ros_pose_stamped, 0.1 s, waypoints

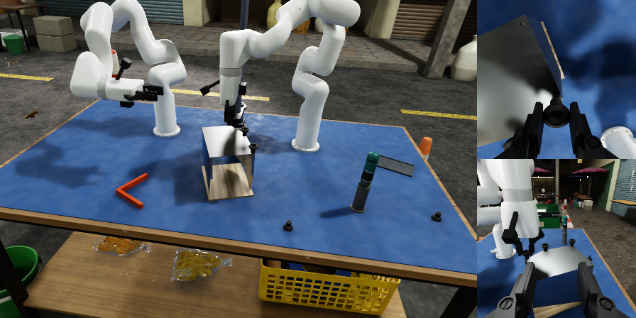R 401 -226 324, 0 100 0, 100 0 0, 46. L 299 16 229, 0 0 -100, -100 0 0, 29. Camera 1356 196 705, -84 -11 -53, -15 99 4
right_pose: {position: {x: 0.4014, y: -0.2259, z: 0.3242}, orientation: {x: -0.500, y: -0.501, z: -0.501, w: 0.498}}
right_gripper: {position: 0.0464}
left_pose: {position: {x: 0.2988, y: 0.0157, z: 0.2293}, orientation: {x: -0.706, y: 0.708, z: -0.001, w: 0.000}}
left_gripper: {position: 0.0292}

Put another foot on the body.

left_pose: {position: {x: 0.2987, y: 0.0156, z: 0.2272}, orientation: {x: -0.706, y: 0.708, z: -0.004, w: -0.004}}
left_gripper: {position: 0.0008}
